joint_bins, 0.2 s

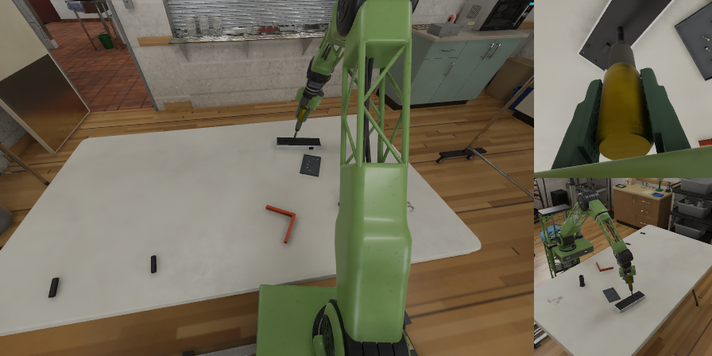R joints -1 42 89 15 49 28, 932 58 187, 1 21 -98, -60 -78 -17, 34. Torso joints 587. Base. Head 2 48. Camera 19 197 747, 67 2 -74, 3 -100 0

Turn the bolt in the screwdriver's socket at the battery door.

128 128 128 128 128 128 0 128 128 128 128 128 128
